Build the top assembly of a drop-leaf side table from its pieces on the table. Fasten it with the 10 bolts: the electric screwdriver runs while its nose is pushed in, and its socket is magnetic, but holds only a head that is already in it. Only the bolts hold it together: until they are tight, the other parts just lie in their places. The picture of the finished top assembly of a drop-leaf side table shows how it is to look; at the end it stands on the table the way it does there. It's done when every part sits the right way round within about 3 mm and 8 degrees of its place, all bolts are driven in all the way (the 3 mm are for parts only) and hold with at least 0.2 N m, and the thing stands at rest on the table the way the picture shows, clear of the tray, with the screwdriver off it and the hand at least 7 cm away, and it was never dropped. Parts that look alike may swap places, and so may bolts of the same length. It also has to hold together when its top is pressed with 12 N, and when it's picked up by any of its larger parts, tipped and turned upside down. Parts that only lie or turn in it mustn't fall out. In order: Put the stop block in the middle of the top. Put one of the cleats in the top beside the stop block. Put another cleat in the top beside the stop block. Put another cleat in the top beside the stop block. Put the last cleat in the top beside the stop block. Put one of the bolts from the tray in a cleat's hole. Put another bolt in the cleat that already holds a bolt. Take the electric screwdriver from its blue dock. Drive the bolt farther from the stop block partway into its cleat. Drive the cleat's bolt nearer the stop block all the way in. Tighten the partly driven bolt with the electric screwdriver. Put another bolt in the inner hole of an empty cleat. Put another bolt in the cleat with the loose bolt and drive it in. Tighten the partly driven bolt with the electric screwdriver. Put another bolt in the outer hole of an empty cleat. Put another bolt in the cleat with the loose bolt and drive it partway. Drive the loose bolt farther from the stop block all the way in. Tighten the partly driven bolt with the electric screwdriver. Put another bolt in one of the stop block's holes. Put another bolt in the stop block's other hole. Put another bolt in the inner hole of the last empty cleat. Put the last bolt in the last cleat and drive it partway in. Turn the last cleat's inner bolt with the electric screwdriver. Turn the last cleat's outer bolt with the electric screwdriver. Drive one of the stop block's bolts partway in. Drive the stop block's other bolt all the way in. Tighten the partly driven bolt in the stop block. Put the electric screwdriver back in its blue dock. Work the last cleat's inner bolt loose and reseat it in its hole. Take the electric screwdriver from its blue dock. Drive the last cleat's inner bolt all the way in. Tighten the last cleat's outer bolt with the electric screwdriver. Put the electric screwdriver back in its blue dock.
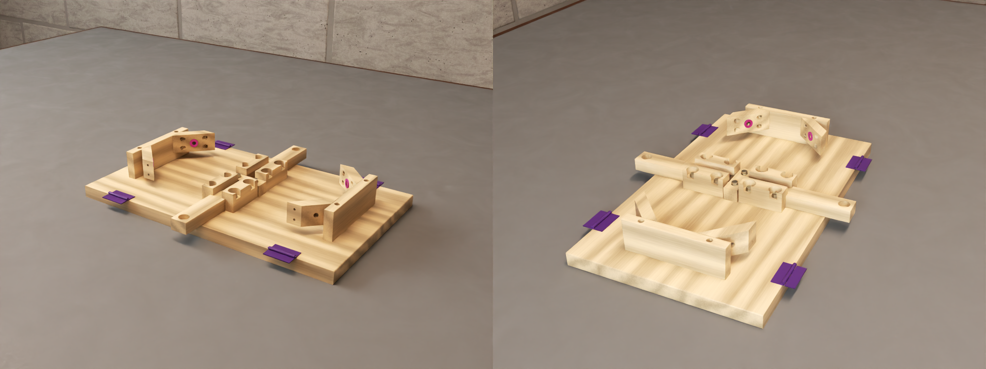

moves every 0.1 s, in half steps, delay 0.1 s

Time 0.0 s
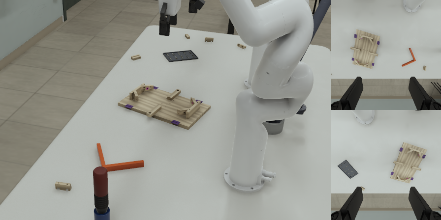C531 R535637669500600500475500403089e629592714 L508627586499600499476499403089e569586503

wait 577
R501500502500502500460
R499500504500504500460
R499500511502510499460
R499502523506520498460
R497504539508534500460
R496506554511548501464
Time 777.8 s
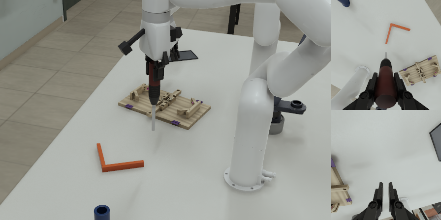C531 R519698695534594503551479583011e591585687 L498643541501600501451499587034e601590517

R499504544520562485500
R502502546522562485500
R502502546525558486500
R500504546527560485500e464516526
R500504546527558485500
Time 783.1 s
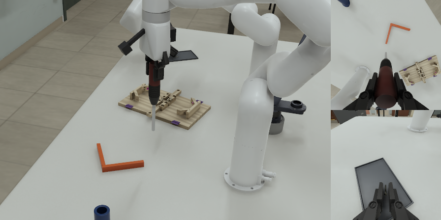C531 R520718750583554488486500401011e544633707 L498643541501600501451499587034e601590517

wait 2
R500500500500500500494
R500500500500500500494
R500500500500500500494
R500500500500500500489
hold
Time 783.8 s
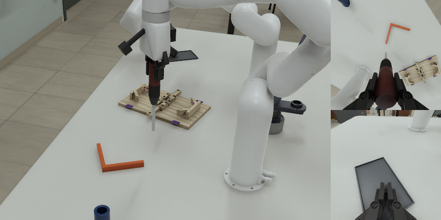C531 R520718750583554488486500401006e544633707 L498643541501600501451499587034e601590517

hold
hold
hold
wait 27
R500494500
R500484500
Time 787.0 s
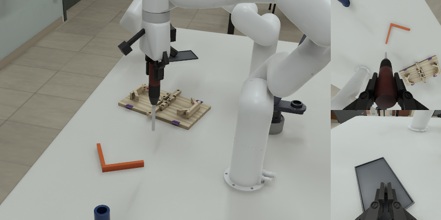C531 R521718750583554488486500401006e544633707 L498643541501600501451499587034e601590517

R500466500
R499454498e511472501
R501454497496496501500
R505464494492492502500
R505476484483482507500
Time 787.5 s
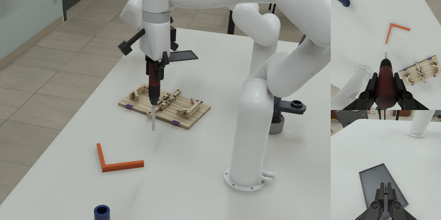C531 R521708749583555489488497401006e546626707 L498643541501600501451499587034e601590517

R506486479476472510500
R509488474468462512500
R511488469464456513500
R512486465461450514500
R513488462460448513500
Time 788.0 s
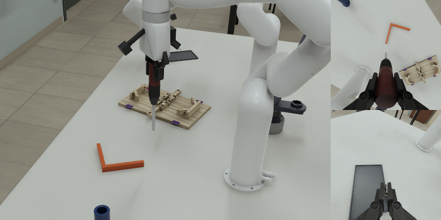C531 R523705742579562500524470408006e554612701 L498643541501600501451499587034e601590517

R513490462461448510500
R511488461463446509500
R511488463463444508500
R512490465464446505500
R512490465465446503500
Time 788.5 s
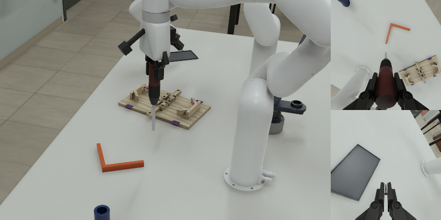C531 R527702732570570514564446445006e566599696 L498643541501600501451499587034e601590517

R511488463465444501500
R508488460466444500500
R508490460466444498500
R508492458468442498500
R508492460469440495500
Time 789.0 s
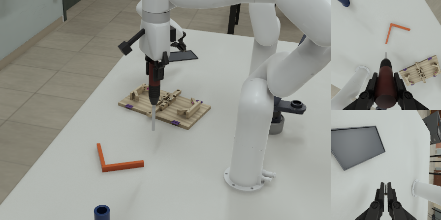C531 R529700722561575525578437501006e577591691 L498643541501600501451499587034e601590517

R506492460471442494500
R506494460470442493500
R504494459472442492500
R505494456472440492500
R505492456474440491500
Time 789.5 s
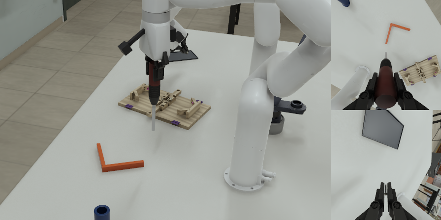C531 R530698711549580535558440555006e586587687 L498643541501600501451499587034e601590517

R506492458474438489500
R503494457475438487500
R503494457477440488500
R502494453479440488500
R500496454481440487500
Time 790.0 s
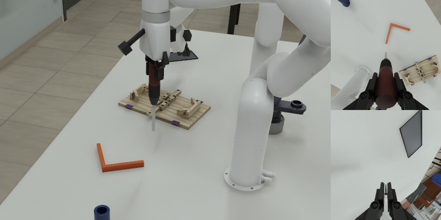C531 R531697700536583542511452587006e596584683 L498643541501600501451499587034e601590517

R500496454481440485500
R498496453483438485500
R498498454483438486500
R500500452485436486500
R498500454485438486500
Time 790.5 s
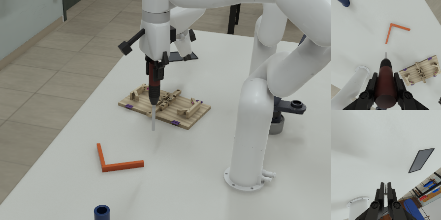C531 R531696688523586545456467584006e603583680 L498643541501600501451499587034e601590517

R497502451487438485500
R495500451488438487500
R494500447489436487500
R492502448489436487500
R494504447491434486500
